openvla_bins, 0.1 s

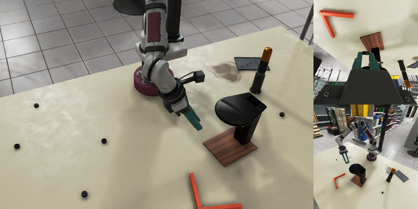R 120 55 927, 51 58 64, -11 -69 72, 18. Camera 871, 2 -72 -69

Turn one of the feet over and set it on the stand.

139 122 122 130 144 113 44
